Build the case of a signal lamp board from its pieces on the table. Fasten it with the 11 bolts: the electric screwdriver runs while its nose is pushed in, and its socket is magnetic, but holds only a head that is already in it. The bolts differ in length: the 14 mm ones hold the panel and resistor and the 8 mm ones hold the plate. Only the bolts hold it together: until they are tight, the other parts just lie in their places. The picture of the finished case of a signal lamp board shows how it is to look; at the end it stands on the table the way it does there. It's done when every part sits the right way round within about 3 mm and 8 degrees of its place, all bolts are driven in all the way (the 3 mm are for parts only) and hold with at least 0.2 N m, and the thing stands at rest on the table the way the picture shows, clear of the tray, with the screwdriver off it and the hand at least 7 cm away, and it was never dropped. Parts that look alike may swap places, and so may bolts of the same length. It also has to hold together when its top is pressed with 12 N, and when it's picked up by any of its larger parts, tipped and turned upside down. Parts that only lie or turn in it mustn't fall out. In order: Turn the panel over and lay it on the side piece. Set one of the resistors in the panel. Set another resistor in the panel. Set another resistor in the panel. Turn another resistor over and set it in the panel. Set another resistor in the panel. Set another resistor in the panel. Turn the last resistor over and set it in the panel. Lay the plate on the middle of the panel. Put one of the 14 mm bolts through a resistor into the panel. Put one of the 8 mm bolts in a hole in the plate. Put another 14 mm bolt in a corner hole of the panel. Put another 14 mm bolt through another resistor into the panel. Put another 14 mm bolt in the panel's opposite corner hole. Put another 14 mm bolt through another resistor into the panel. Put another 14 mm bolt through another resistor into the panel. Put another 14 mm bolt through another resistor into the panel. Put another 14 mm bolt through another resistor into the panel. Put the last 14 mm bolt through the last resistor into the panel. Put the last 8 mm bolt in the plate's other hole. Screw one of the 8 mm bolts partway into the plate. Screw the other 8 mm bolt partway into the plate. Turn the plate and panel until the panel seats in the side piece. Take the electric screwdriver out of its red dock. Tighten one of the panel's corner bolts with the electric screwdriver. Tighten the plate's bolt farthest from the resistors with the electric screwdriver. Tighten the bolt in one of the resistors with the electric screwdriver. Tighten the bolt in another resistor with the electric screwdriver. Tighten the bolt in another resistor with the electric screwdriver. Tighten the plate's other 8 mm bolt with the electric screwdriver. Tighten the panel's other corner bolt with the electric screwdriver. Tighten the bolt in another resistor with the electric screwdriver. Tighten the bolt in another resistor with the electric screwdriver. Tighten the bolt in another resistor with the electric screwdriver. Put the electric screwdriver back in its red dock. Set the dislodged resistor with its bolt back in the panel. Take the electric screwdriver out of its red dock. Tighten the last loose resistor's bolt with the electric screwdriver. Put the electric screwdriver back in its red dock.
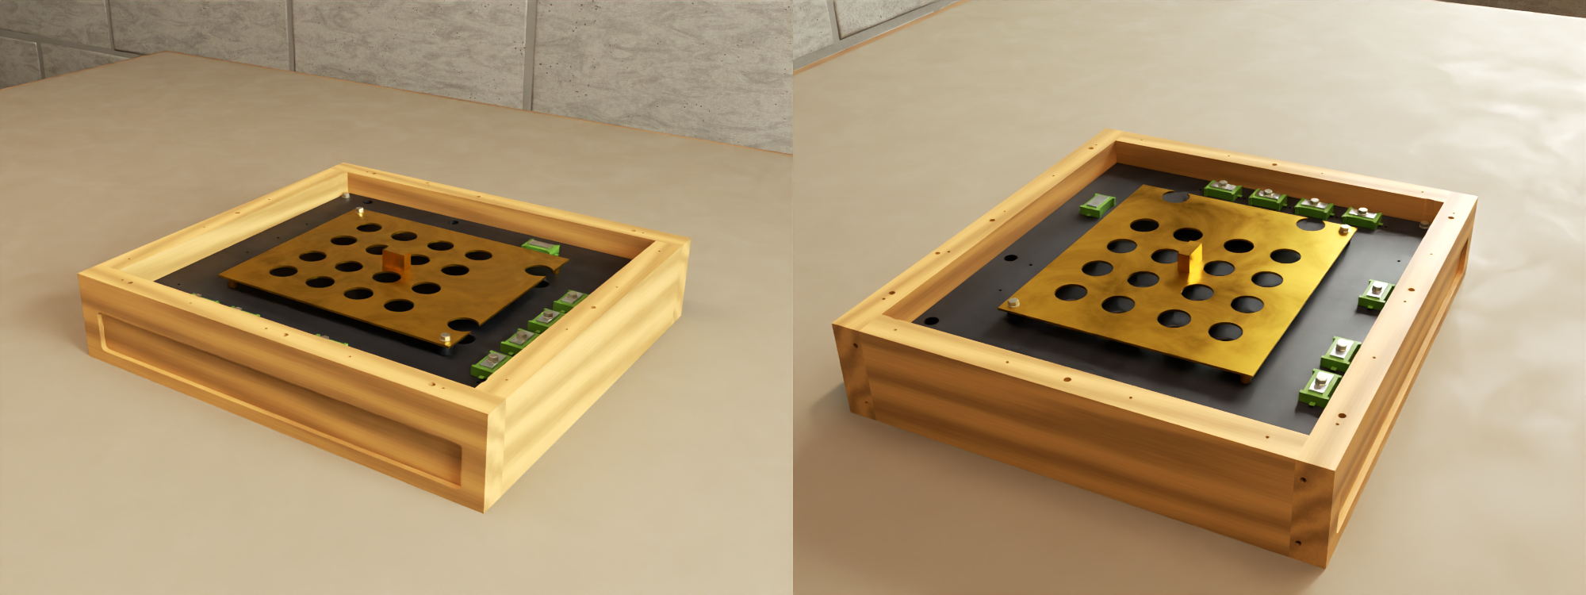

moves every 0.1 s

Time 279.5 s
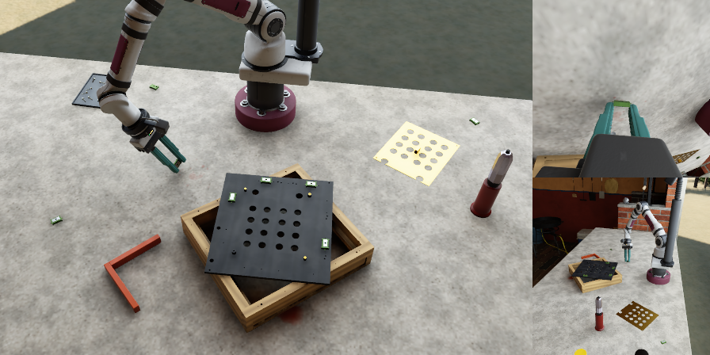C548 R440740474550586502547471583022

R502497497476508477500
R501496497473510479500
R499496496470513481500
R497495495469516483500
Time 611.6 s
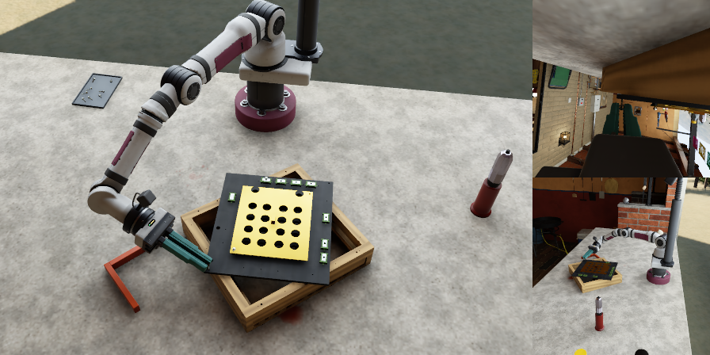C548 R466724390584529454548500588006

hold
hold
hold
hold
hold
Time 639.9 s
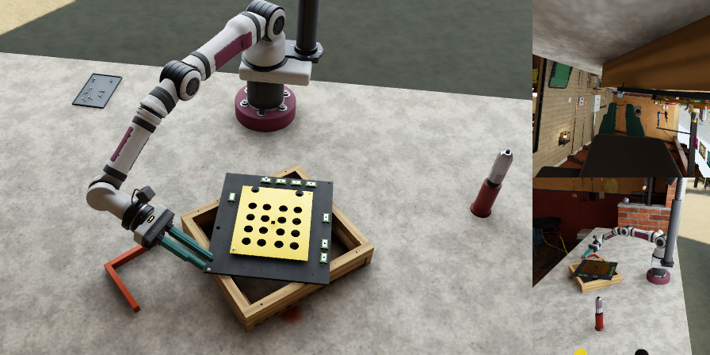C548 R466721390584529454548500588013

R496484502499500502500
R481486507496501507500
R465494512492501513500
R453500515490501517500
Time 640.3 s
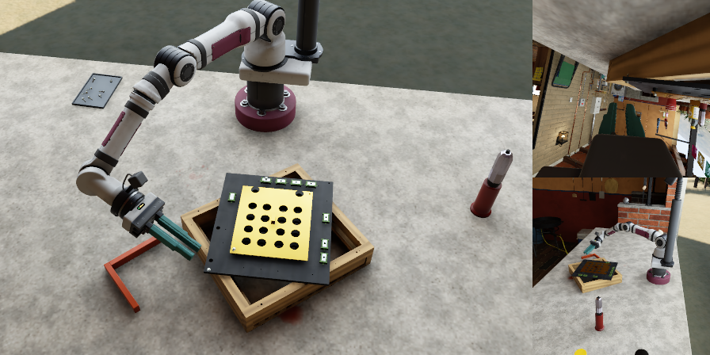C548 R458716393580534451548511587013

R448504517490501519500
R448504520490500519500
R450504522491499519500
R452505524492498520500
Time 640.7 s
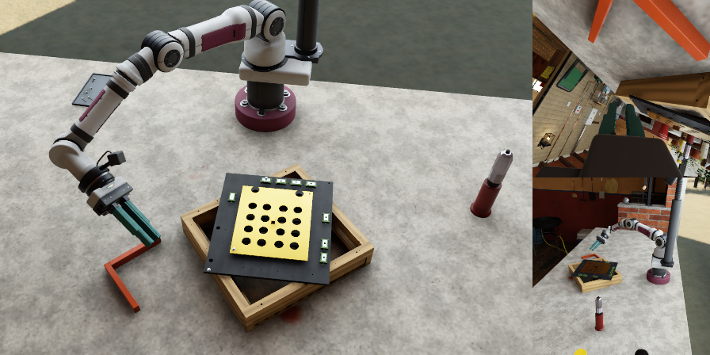C548 R437717401569546445542536583013

R453506526493498520500
R453505529493497520500
R455505530494497520500
R456505533496496520500
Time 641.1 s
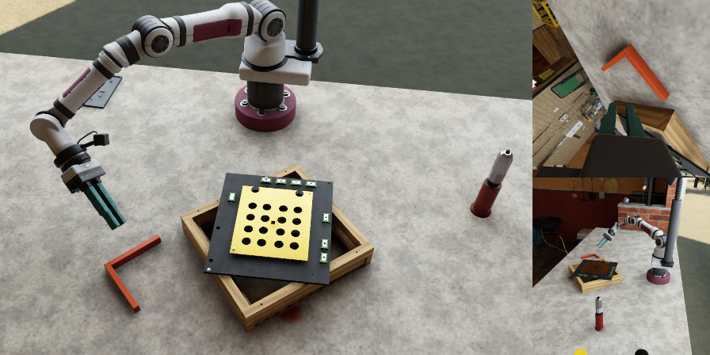C548 R417720412556558441526555579013

R457504535497496520500
R459504537497495520500
R461505538498494520500
R462506540500494519500
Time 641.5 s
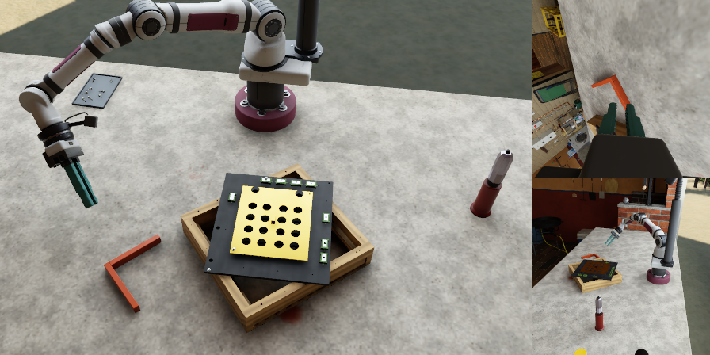C548 R401721426543568440506564577013

R463506541501493518500
R466506542501493518500
R468505543501492518504
R469504545503492517500
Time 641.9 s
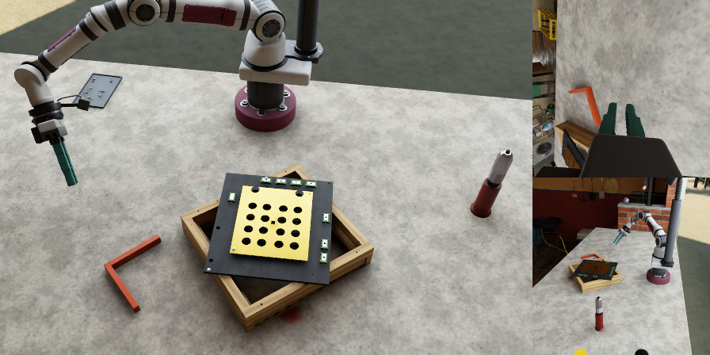C548 R384724445528578444479562576013

R469503546504491517500
R472504546504491516500
R474506547505491515497
R477505549506490515500
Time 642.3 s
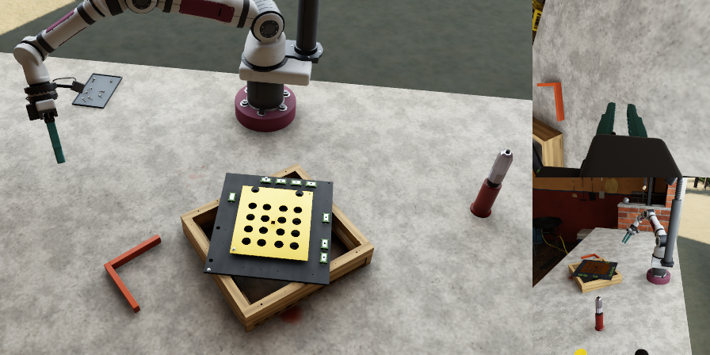C548 R372726465515586450456551574017

R480504551506489514500
R482504551507489513500
R483504551508489512500
R484504551508489511500
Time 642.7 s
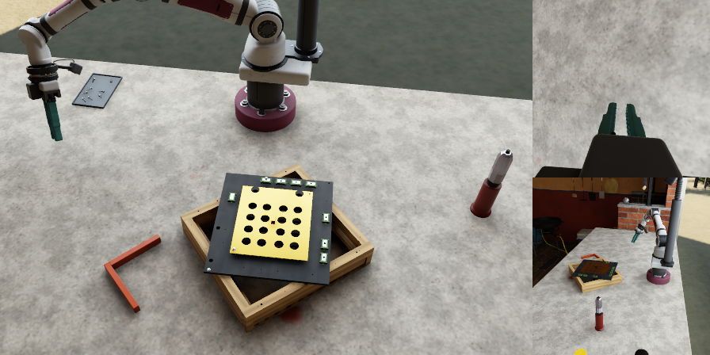C548 R363727487505591460436534569014

R486504552508489511500
R489504553509488510500
R492504554509488509500
R495504555509488508500
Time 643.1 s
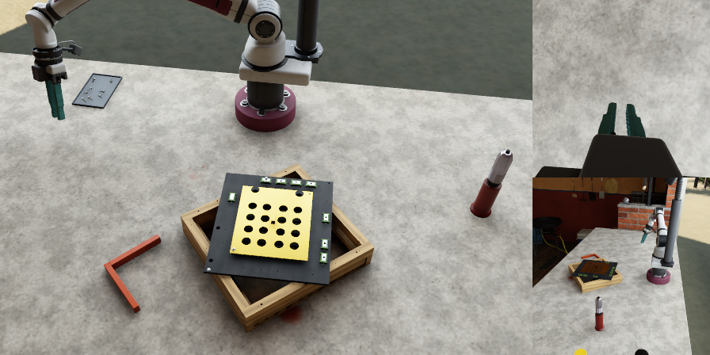C548 R358729509497595470421516559014

R498503555510487507500
R500503554510487506500
R502503554510487506500
R503503554510487505500
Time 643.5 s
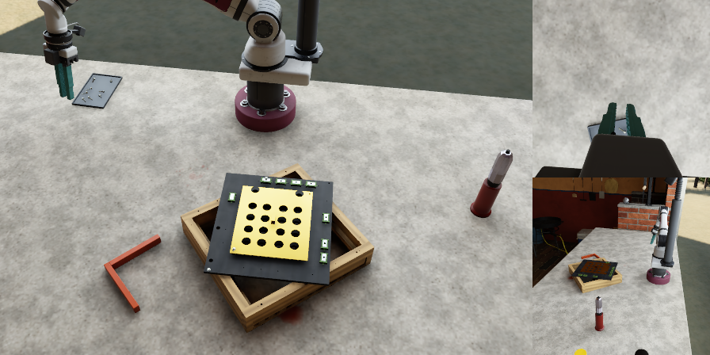C548 R358730532491598481410501544014

R505503553510487504500
R507502553510487503500
R509503552511486502500
R511504550510486501500
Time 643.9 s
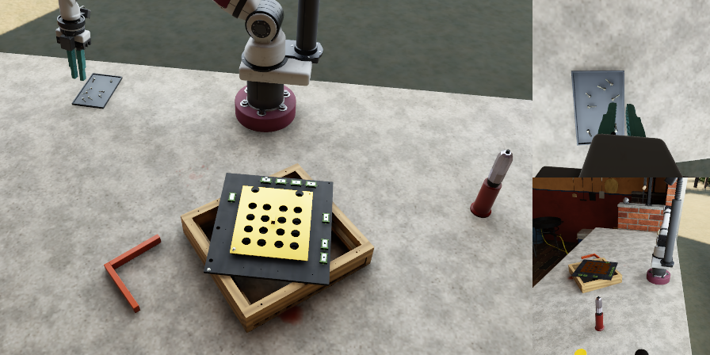C548 R360731555489599493403491524014

R512507544509488501500
R509513530506492500500
R504517515504496500500
R501517506
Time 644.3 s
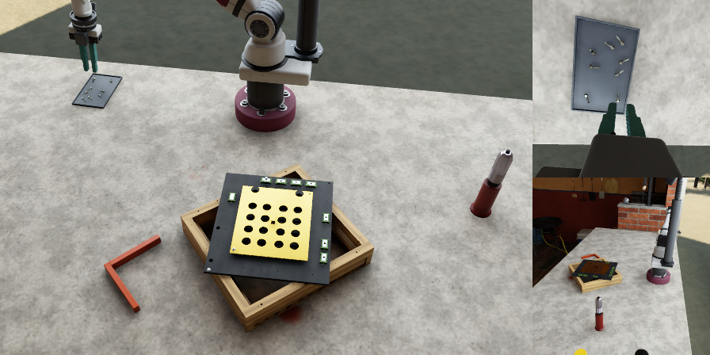C548 R364736568488599499401488511014

R501514501
R500508500
hold
hold
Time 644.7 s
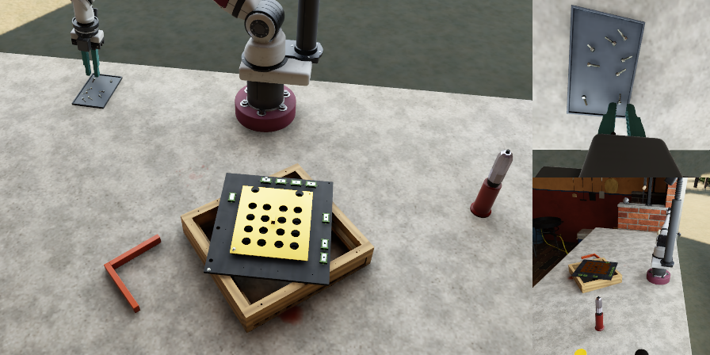C548 R364740568488599500401488511014

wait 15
R500501500
R501502499
R501503499500501500497
R501504500500502500507
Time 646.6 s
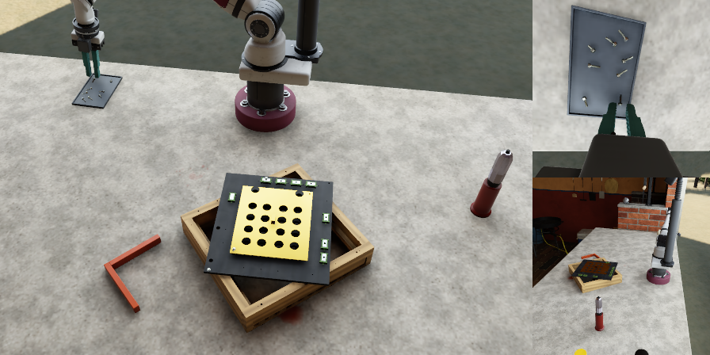C548 R364741568488599501401488512014

R501505501
R501504501
R501504500
R500503500
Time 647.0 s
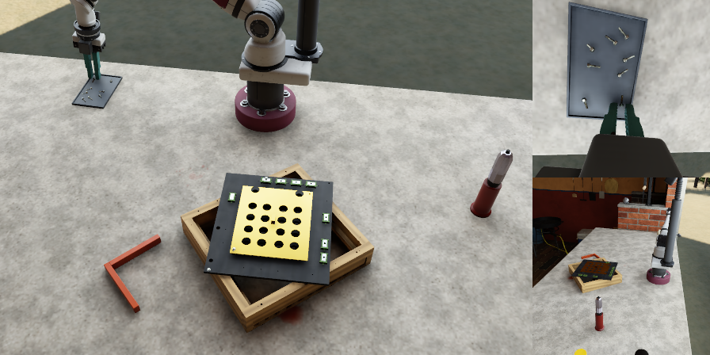C548 R365743568488599501402488513011

R500503500
R500503500
R500503500
R500500500
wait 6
R500500500500500500489
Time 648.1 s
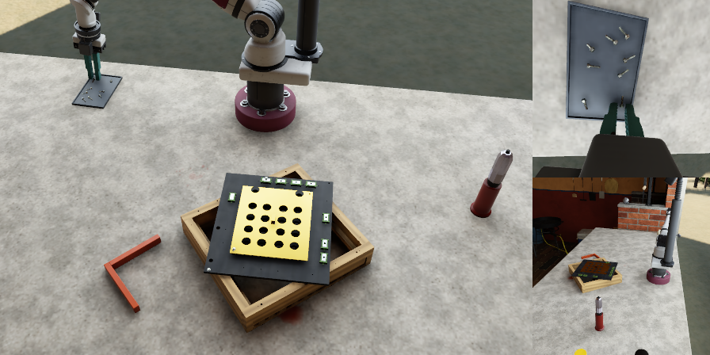C548 R364743568488599501402488513011

hold
hold
hold
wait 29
R500495499
